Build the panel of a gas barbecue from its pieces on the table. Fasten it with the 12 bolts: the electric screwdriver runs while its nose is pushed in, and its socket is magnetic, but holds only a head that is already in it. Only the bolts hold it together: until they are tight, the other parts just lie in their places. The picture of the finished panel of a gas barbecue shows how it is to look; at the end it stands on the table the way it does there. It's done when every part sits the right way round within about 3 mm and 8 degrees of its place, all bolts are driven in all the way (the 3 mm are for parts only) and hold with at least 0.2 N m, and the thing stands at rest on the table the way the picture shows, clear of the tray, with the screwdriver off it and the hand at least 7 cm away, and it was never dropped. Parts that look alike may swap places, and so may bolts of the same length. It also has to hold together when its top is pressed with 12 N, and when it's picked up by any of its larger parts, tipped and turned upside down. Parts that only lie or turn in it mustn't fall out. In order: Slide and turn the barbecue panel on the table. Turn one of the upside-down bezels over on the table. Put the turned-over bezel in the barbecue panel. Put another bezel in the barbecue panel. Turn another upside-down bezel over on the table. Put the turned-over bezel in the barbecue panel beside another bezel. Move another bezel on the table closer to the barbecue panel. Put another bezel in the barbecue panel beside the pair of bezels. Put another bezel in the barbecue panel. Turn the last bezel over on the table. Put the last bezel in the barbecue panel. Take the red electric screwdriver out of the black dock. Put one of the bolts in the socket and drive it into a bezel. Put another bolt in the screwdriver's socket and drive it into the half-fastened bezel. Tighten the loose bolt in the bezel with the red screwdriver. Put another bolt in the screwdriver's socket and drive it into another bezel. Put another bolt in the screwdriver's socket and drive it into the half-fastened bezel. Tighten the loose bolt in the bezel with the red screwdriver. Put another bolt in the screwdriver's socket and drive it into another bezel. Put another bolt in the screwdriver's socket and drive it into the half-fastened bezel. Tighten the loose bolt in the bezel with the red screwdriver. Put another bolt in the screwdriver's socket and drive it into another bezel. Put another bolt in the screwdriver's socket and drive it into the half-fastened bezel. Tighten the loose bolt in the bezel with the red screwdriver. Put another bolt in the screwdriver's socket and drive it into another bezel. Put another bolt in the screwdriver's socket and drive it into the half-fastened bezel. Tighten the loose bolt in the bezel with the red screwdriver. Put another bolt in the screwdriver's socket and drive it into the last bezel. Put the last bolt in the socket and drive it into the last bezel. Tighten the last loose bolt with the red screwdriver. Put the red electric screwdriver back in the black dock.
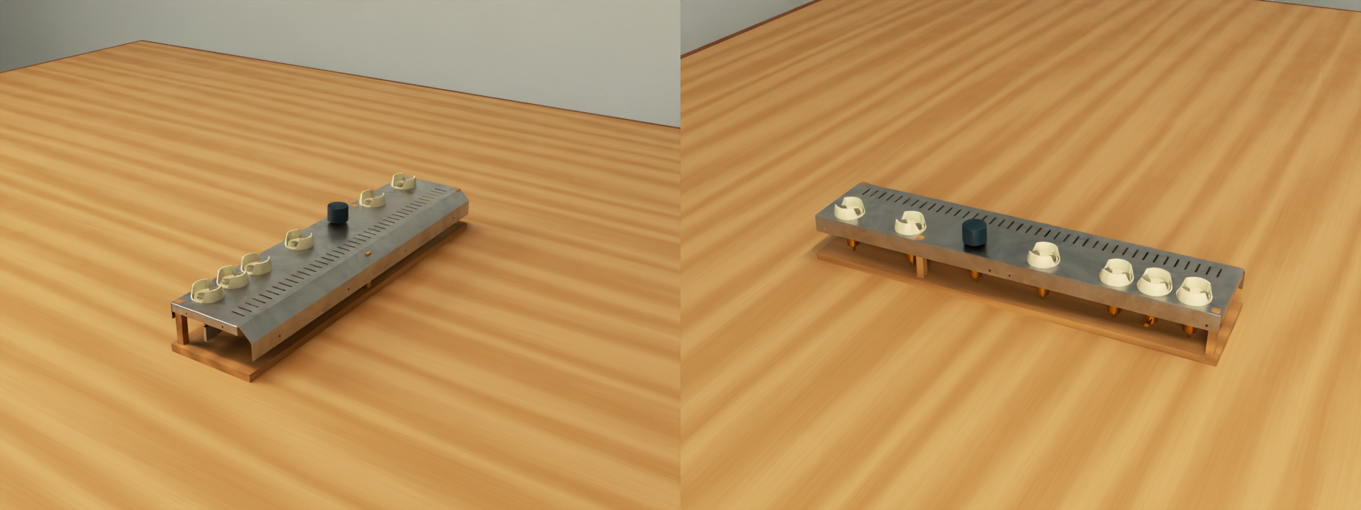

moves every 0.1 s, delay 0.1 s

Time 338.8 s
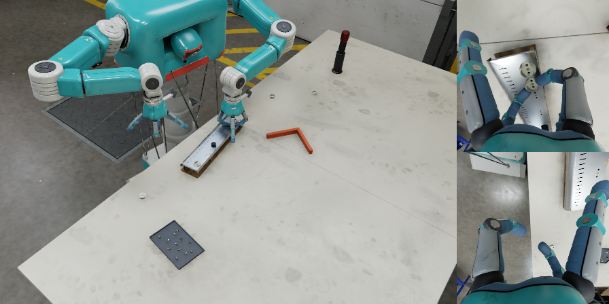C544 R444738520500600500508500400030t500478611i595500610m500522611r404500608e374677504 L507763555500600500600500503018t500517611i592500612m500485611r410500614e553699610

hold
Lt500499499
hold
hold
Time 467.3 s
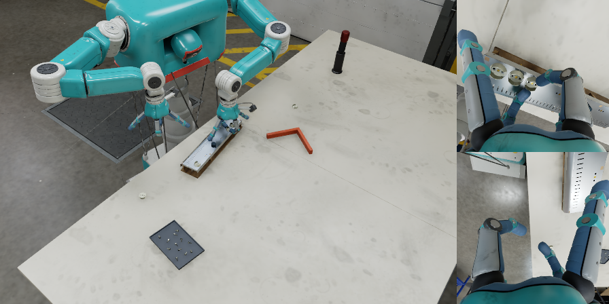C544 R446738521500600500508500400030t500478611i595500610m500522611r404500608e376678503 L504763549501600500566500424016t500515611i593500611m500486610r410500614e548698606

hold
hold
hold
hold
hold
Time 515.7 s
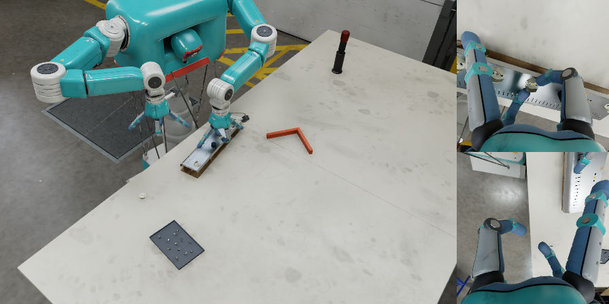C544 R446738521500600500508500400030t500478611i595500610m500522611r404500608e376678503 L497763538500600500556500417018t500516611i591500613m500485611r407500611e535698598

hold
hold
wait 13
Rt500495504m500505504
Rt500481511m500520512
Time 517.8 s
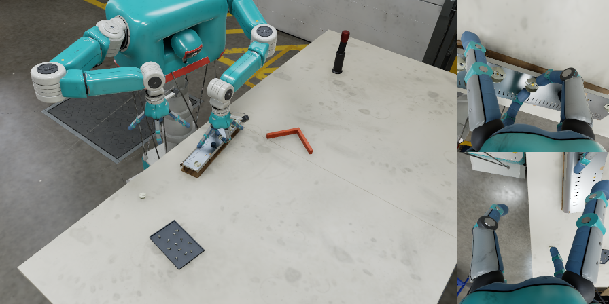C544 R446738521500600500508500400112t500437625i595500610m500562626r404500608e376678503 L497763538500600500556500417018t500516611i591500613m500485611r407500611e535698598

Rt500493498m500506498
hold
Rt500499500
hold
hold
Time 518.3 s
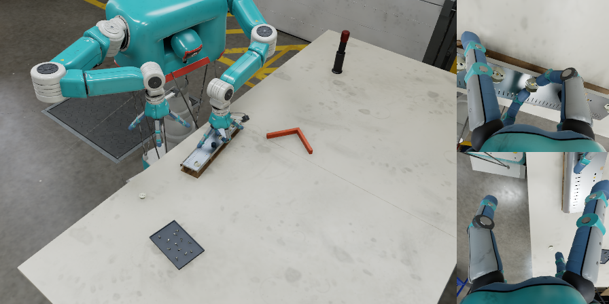C544 R446738521500600500508500400126t500427623i595500610m500572623r404500608e376678503 L497763538500600500556500417018t500516611i591500613m500485611r407500611e535698598

hold
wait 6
R499498500500501500500t500501500m500499500
R499499498500503500500t500503501i500500499m500497501r501500501
R498501495500507500500i499500500m500497501r503500502
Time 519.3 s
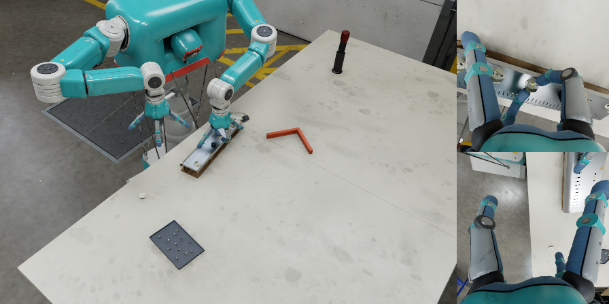C544 R446738521500600500508500400126t500428623i595500610m500572623r404500608e376678503 L497763538500600500556500417018t500516611i591500613m500485611r407500611e535698598

R496502490500514500500m500497501r503500503
R495504485500521500500i501500499r503500503
R495506481500526500500i502500498 Lt500499500i501500500m500501500
R494507478500528500500t500501500r501500501 Lt500501500m500499500
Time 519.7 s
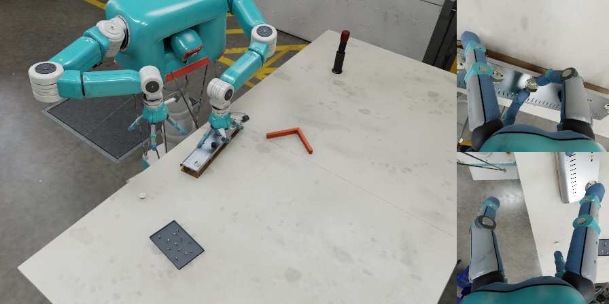C544 R444739516500600500487500401126t500430624i591500613m500569624r406500611e374678504 L497763538500600500556500417018t500516611i591500613m500485611r407500611e535698598

R493508477500530500500r499500499 Lt500503500m500497500
R492509477500531500500r499500499 L499495500t500501500i500500501m500499500
R492509477500530500500m500499500 L500491501t500504500i501500500m500496500r499500499
R492509477499530500500 L502486504t500504500i503500498m500495500r498500498
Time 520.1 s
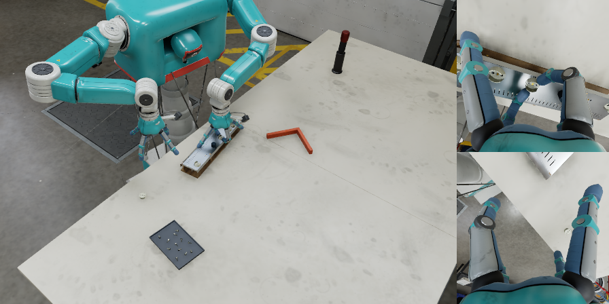C544 R442744506500600501445500416124t500431624i590500614m500569624r407500612e370679505 L497763538500600500556500417021t500518611i592500613m500483611r407500611e535698598

R492510477499530500500 L506482510i504500497
R493510477500530500500t500501500 L511479517r497500497
R493511477500531500500 L519479525i502500498
R493511478500531500500m500499500 L524480532i502500498
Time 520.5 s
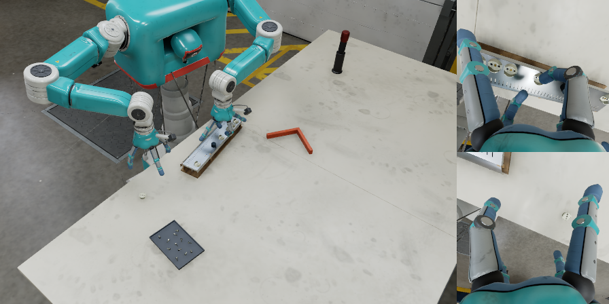C544 R439749496500600501414500450123t500431624i590500614m500568624r408500613e369681506 L500756542501600500556500417029t500521611i594500610m500479611r407500612e541694601

R493511478499530500500e501502500 L525482536
R493512478499529500500 L525483537e535491527
R493512480499526500500e502505499 L526485538
R495511484500521500500t500501500 L528487539
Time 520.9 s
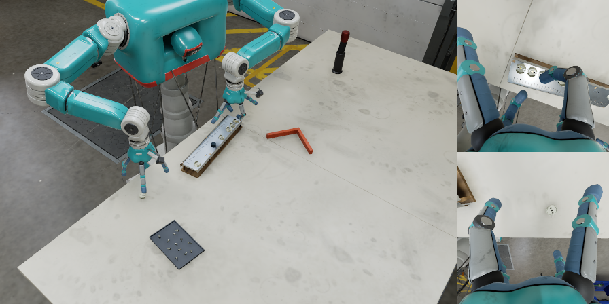C544 R436754485500600500400500494121t500432624i590500614m500567624r408500613e369683506 L511748556501600499556499417030t500522611i596500608m500478611r407500612e557689612

R497504487499515499500 L528484538
R496504495500509500500 L526489540
R498500498m500499500 L527488539
L527489540
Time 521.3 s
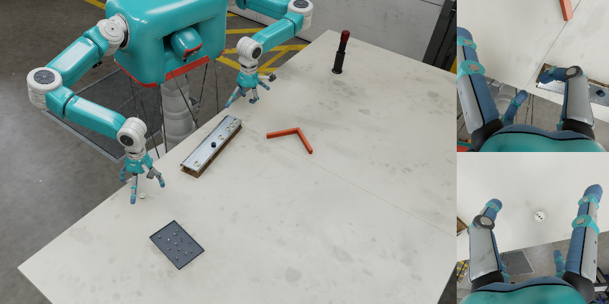C544 R434759480500600501402500518120t500433624i590500614m500566624r408500613e369684506 L523743574500600500556499417030t500522611i596500608m500478611r407500612e571685628

L527490540
L527491540
Rt500501500 L528492539
R500498500 L528493539
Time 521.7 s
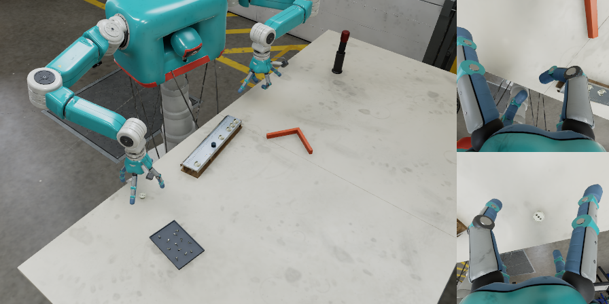C544 R434759480500600501402500519119t500433624i590500614m500565624r408500613e369685505 L535740591500600500556499417030t500522611i596500608m500478611r407500612e580682648

L528494539
L527495537
Rm500499500 L523497534
L519498529
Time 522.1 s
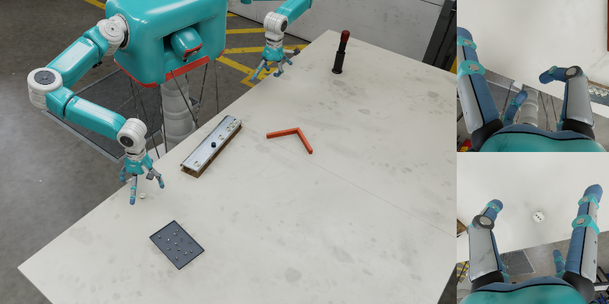C544 R434759480500600501402500519118t500434624i590500614m500565624r408500613e370685505 L548738608500600500556500417030t500522611i596500608m500478611r407500612e583678671

L514498519
L508498511
L503499505
Rt500501500
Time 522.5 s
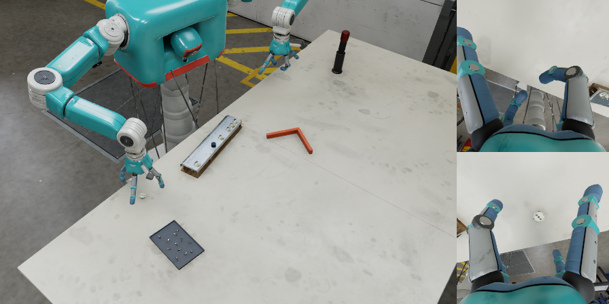C544 R434759480500600501402500518116t500434624i590500614m500564625r408500613e370685505 L554738617500600500556500417030t500522611i596500608m500478611r407500612e581675683

hold
hold
hold
hold
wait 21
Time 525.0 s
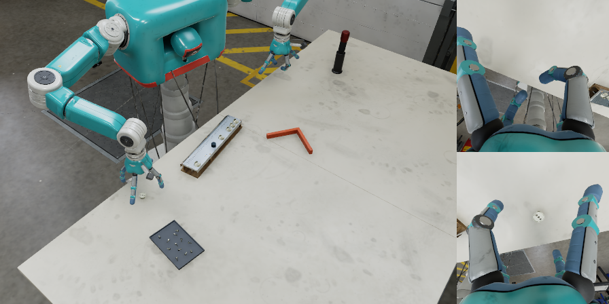C544 R434759480500600501402500518115t500435624i590500614m500564625r408500613e370685505 L554738617500600500556500417030t500522611i596500608m500478611r407500612e581675684

hold
hold
hold
hold
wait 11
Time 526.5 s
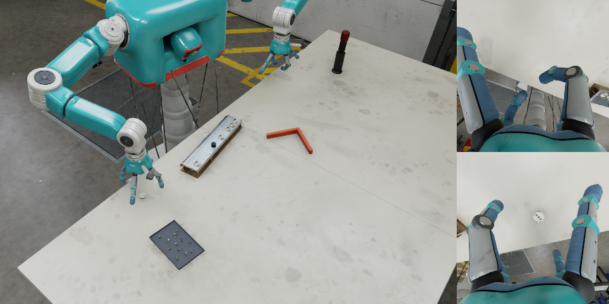C544 R434759480500600501402500518115t500435624i590500614m500564625r408500613e370685505 L554738617500600500556500417030t500522611i596500608m500478611r407500612e581675684

hold
hold
hold
hold
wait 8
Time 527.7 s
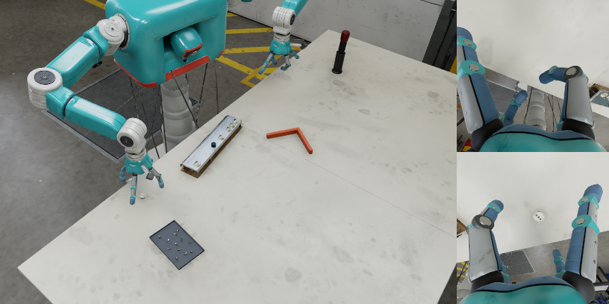C544 R434759480500600501402500518115t500435624i590500614m500564625r408500613e370685505 L554738617500600500556500417030t500522611i596500608m500478611r407500612e581675684

hold
hold
hold
hold
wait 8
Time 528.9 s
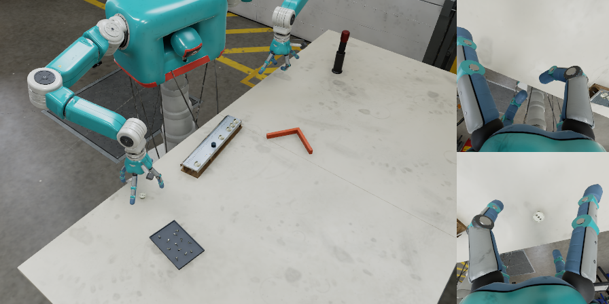C544 R434759480500600501402500518115t500435624i590500614m500564625r408500613e370685505 L554738617500600500556500417030t500522611i596500608m500478611r407500612e581675684

hold
hold
hold
hold
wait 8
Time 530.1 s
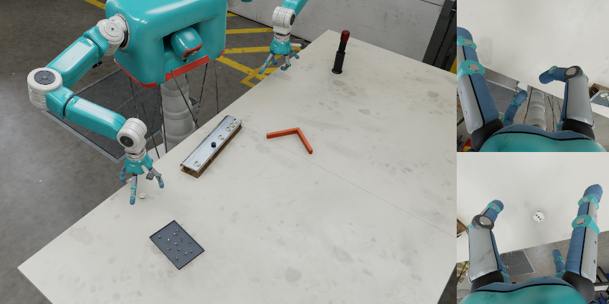C544 R434759480500600501402500518115t500435624i590500614m500564625r408500613e370685505 L554738617500600500556500417030t500522611i596500608m500478611r407500612e581675684

hold
hold
hold
hold
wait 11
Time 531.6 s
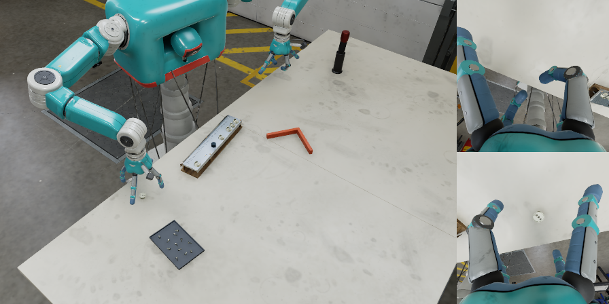C544 R434759480500600501402500518115t500435624i590500614m500564625r408500613e370685505 L554738617500600500556500417030t500522611i596500608m500478611r407500612e581675684

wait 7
Rm500499500
R499501499500500499500t500503500i502500498m500495500r499500499
R498505497499501497500i501500499m500494500r501500500
R496511494499501496500t500504500i501500500r501500501
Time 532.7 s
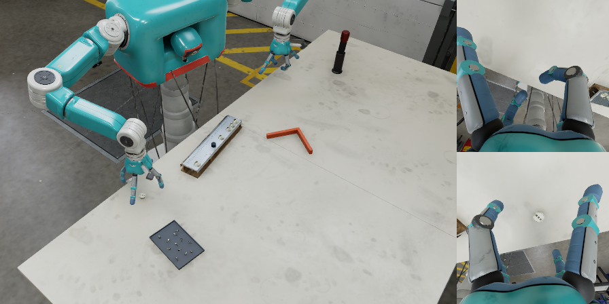C544 R434759479500600501402500518113t500436624i590500614m500562625r408500613e369685505 L554738617500600500556500417030t500522611i596500608m500478611r407500612e581675684

R496515491499501494500t500504500i501500499m500496500r501500501
R497516493499501495500i501500499m500496500
R498514496499500497500t500503500i499500501m500496500
R499510499t500503500i497500502m500496500 L500498501
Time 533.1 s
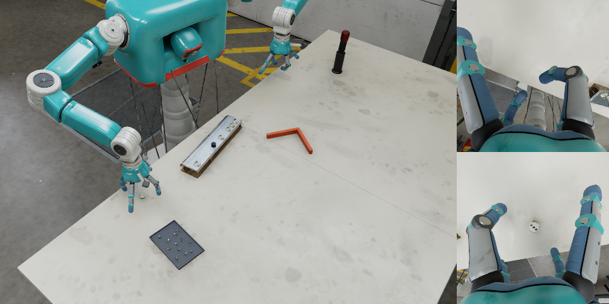C544 R433766476507600499402507520102t500441624i589500614m500557625r411500615e368687506 L554738617500600500556500417030t500522611i596500608m500478611r407500612e581675684

R500506500t500504500i497500502m500496500
R500504501t500504500i499500500m500496500
Rt500503499i499500501m500495500
Rt500503499i498500501m500494500
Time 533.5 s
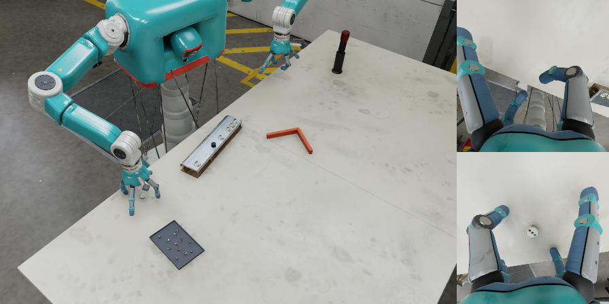C544 R433769476508600499402508520096t500446624i586500616m500555624r411500615e368689506 L554738617500600500556500417030t500522611i596500608m500478611r407500612e581675684

Rt500503499m500493500
Rt500503500i500500499m500492501
R500502501t500503500i499500501m500491501
Ri498500501
Rt500502500m500491501
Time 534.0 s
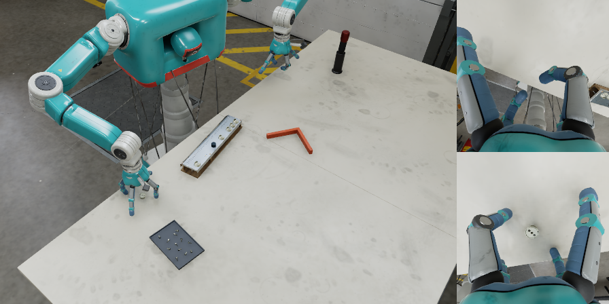C544 R433769476507600499402507520090t500451623i585500617m500555623r411500615e368689506 L554738617500600500556500417030t500522611i596500608m500478611r407500612e581675684

Ri499500501m500490501
Rt500501500r501500500
Rt500501500
Rt500501500i501500499
Ri502500498r504500502
Rt500501500i502500499r505500503
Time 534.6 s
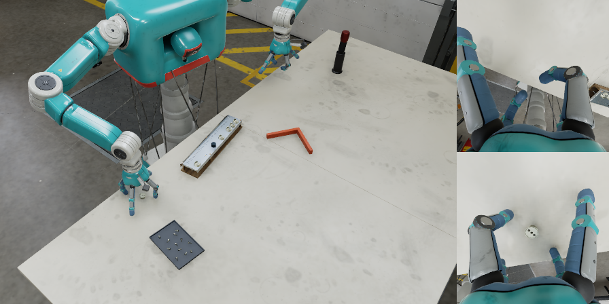C544 R432769476507600499402507520088t500453623i584500618m500554623r412500615e368689506 L554738617500600500556500417030t500522611i596500608m500478611r407500612e581675684

Ri499500500
Rt500501500i498500501m500489501
Ri500500499
Ri499500500
Rm500489500
Rt500502500m500488500
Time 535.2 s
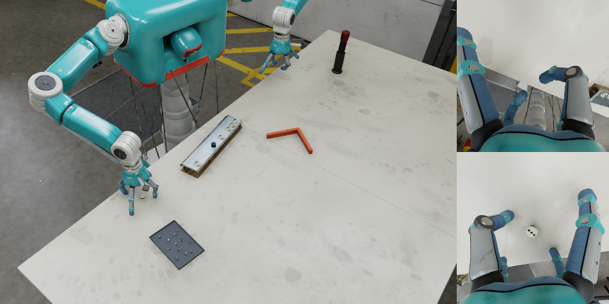C544 R432769476507600499402507520085t500454623i583500618m500553622r417500618e368689506 L554738617500600500556500417030t500522611i596500608m500478611r407500612e581675684

hold
Rt500502500m500488501
Rt500502499m500488500
Rm500487500
Rt500502500
Rt500502500m500488500
Rt500503500m500489500
Rm500488500
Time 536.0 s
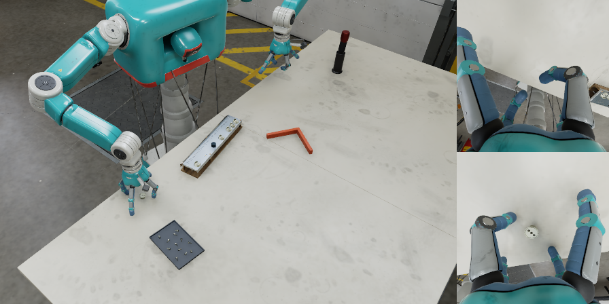C544 R432769476507600499402507520077t500458623i583500618m500548622r417500618e368689506 L554738617500600500556500417030t500522611i596500608m500478611r407500612e581675684

Rt500503500
Rt500503500m500489500
hold
Rt500503500m500490500
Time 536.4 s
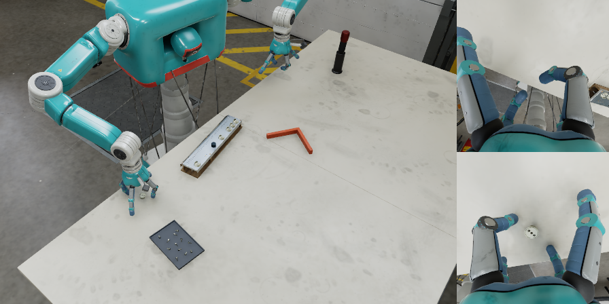C544 R432769476507600499402507520069t500462623i583500618m500544622r417500618e368689506 L554738617500600500556500417030t500522611i596500608m500478611r407500612e581675684

Rm500491500
Rt500503500m500491500
Rt500503500m500491500
hold
Rt500503499m500491499
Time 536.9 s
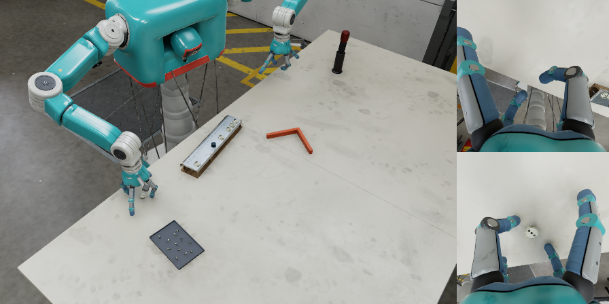C544 R432769476508600499402508520059t500466623i583500618m500538622r417500618e368689506 L554738617500600500556500417030t500522611i596500608m500478611r407500612e581675684

hold
Rt500503500m500492500
Rm500495500
Rt500502500m500495500
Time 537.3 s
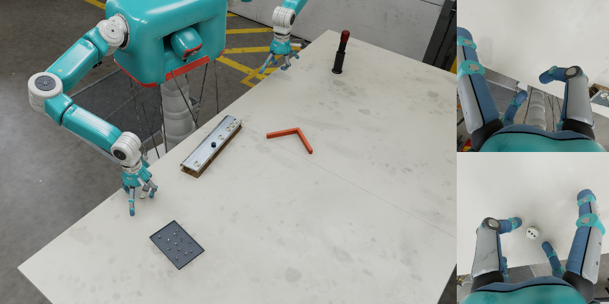C544 R433769476508600499402508520049t500469622i583500618m500531622r417500618e368689506 L554738617500600500556500417030t500522611i596500608m500478611r407500612e581675684

Rt500503500m500495500
Rm500495500
Rt500503500m500495500
Rt500503500m500495500
Rm500495499
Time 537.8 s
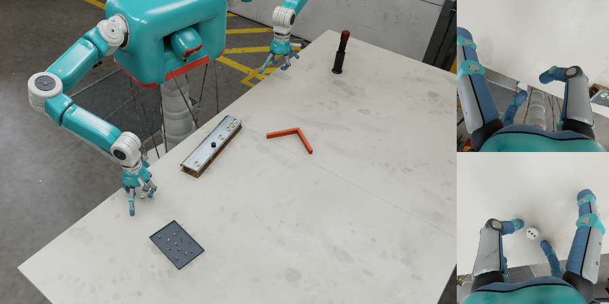C544 R433769476508600499402508520041t500473622i583500618m500527622r417500618e368689506 L554738617500600500556500417030t500522611i596500608m500478611r407500612e581675684

Rt500503499
Rm500496499
Rt500502500m500497500
hold
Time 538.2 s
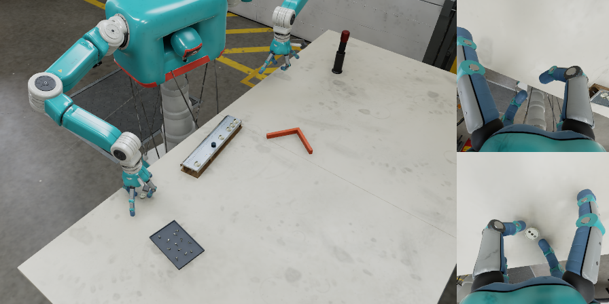C544 R433770476508600499402508520032t500476621i583500618m500522621r417500618e368689506 L554738617500600500556500417030t500522611i596500608m500478611r407500612e581675684

Rt500502500m500498500
hold
Rt500502500m500498500
Rt500502500m500498500
Rm500498500
Rt500502500m500498500
Rm500498500
Rt500502500m500498500
Rm500498500
Rt500502500m500498500
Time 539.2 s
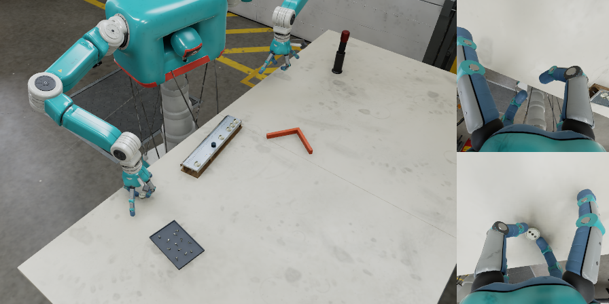C544 R433770476508600499402508520022t500481622i583500618m500517621r417500618e368689506 L554738617500600500556500417030t500522611i596500608m500478611r407500612e581675684

Rm500498500
Rt500502499m500498499
Rt500503499m500497499
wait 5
Rm500497499
hold
hold
hold
hold
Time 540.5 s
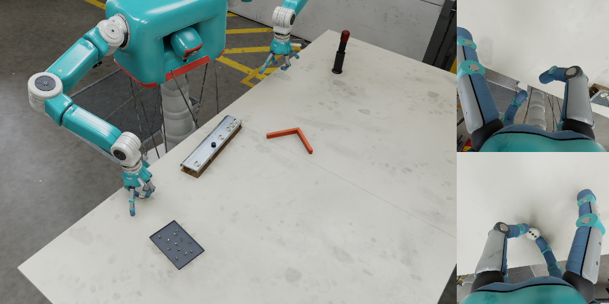C544 R433770476508600499402508520020t500483622i583500618m500516621r417500618e368689506 L554738617500600500556500417030t500522611i596500608m500478611r407500612e581675684

R500498500500500502500t500505498m500493497
R500497500501500507500t500508496i498500502m500488494r502500502
R501497500502500510500t500508496i497500502m500488494r505500503
R501498500502500510500t500506497i495500503
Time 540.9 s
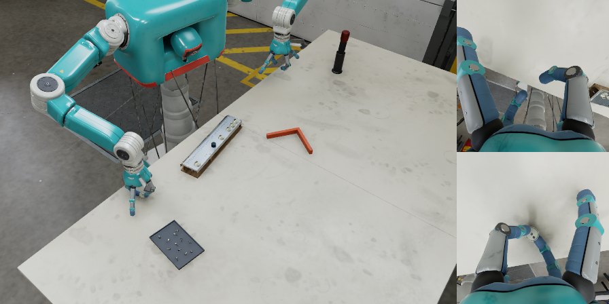C544 R433769476502600500402502520008t500488619i582500618m500509618r417500619e370690506 L554738617500600500556500417030t500522611i596500608m500478611r407500612e581675684

R501497501502500509500t500503499m500497499r503500501
R501496501502500509500t500498502i498500501m500504503
R501497500501500508500t500498502i502500499m500503503r498500499
R501498500501500506500t500501501m500500501r497500498
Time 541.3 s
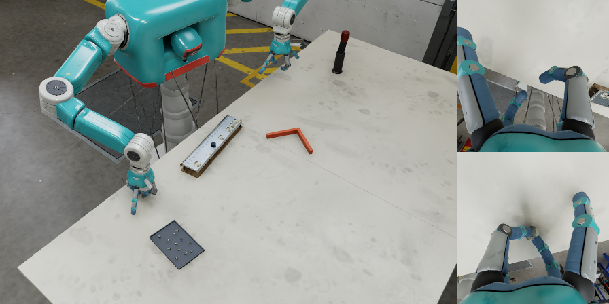C544 R433769476488599503403488519005t500489620i578500621m500507618r422500620e377691503 L554738617500600500556500417030t500522611i596500608m500478611r407500612e581675684

R500498500501500504500t500504499m500496499r498500499
Rt500505499m500494498
R500499501500500499500t500504499i499500500r501500501
hold
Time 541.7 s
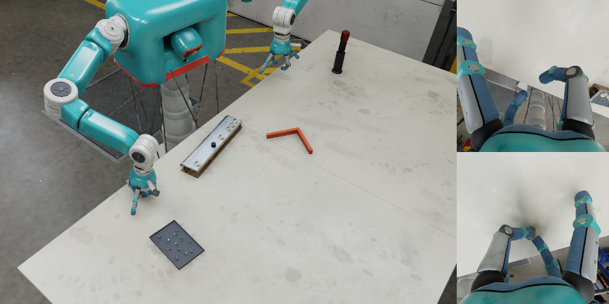C544 R433769476483599504403483519001t500491620i580500620m500506619r419500619e380692502 L554738617500600500556500417030t500522611i596500608m500478611r407500612e581675684

Rt500504499m500495498
Rt500505498i499500501m500493497r502500501
Rt500506497i498500501m500492496r502500501
Ri497500501m500491495r502500501
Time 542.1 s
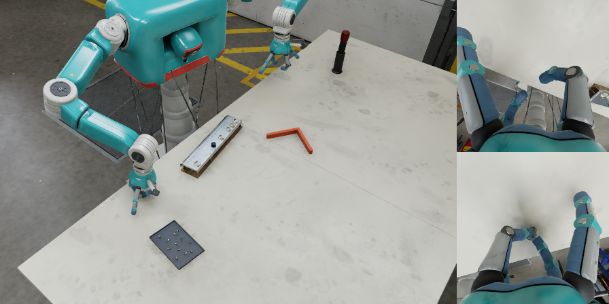C544 R433769476484599504403484519000t500493620i579500620m500505619r421500620e379692503 L554738617500600500556500417030t500522611i596500608m500478611r407500612e581675684

Rt500505497i497500501r502500501
Rm500493496r502500501
Rt500506497i499500501
Rr502500501
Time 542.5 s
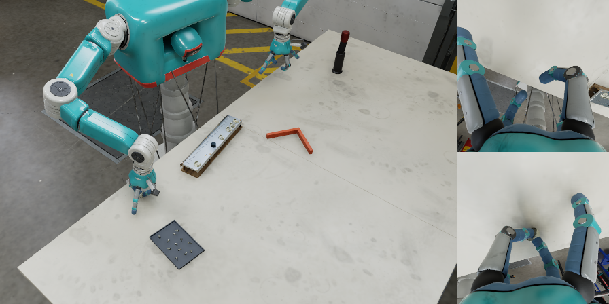C544 R433769476484599504403484519000t500493620i576500621m500503618r423500621e379692503 L554738617500600500556500417030t500522611i596500608m500478611r407500612e581675684

hold
Rr501500500
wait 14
R500498500500500501500
R501498500499500502500
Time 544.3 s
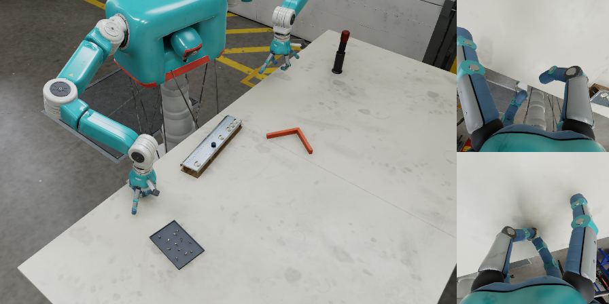C544 R433769476484599504403484519000t500494620i575500622m500503619r425500622e379692503 L554738617500600500556500417030t500522611i596500608m500478611r407500612e581675684

R502498500t500506497
R503499500
R503499500500500498500
R504499500500500497500t500504497m500495497
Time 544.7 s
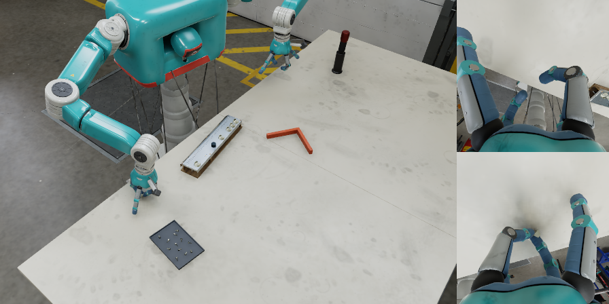C544 R434769476482598503404482520000t500494620i575500622m500503618r425500622e381692502 L554738617500600500556500417030t500522611i596500608m500478611r407500612e581675684

R504499499499500495500t500501499m500498499
R504499499498500493500t500499500m500501500
R503498499498500493500t500498500m500502500
R504497499499500493500t500500499m500501500
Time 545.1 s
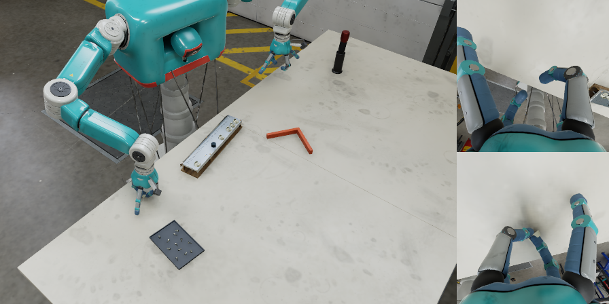C544 R436769475489599502403489520000t500493621i575500622m500504619r425500622e379692503 L554738617500600500556500417030t500522611i596500608m500478611r407500612e581675684

R503497499499500493500t500499500m500501500
R502498500499500495500t500492501i505500498m500508502r495500498
Rt500489502i512500494m500512503r487500493
R502498500i514500491m500512503r486500492
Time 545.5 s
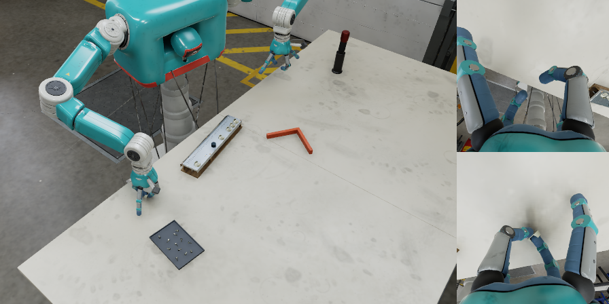C544 R438769475499600500402498520003t500490621i577500622m500507619r424500621e376692504 L554738617500600500556500417030t500522611i596500608m500478611r407500612e581675684

R503499500t500494501i512500492m500509502r489500493
R505499500t500497501i507500494m500505502r491500493
R505499500i506500495m500503501r493500495
R504499500i504500497r495500496
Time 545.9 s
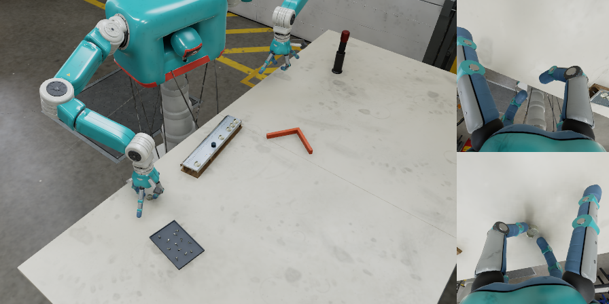C544 R439769475499600500402499520025t500480623i590500614m500519622r409500613e377692503 L554738617500600500556500417030t500522611i596500608m500478611r407500612e581675684

R503500500
R503500500i503500497
R502499500i503500497
Rt500499500i503500497m500501500
